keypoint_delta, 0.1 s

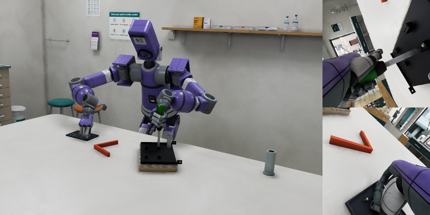R -363 566 1604, 0 99 -11, -2 -11 -99, 0, tips 18 40 105, 19 53 107, 7 45 62, -10 43 55. L 39 409 1359, 50 35 -79, 86 -9 50, 0, tips 64 -96 79, 21 -30 72, 5 -28 60, -11 -25 56. Base. Camera 1324, 1 23 97, 100 -4 0

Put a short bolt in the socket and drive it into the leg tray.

R500501499t501504498i501496499m500499501r500499501 L499505500500500500501500500t500500501i501499495m500497498r500496496 B500500500
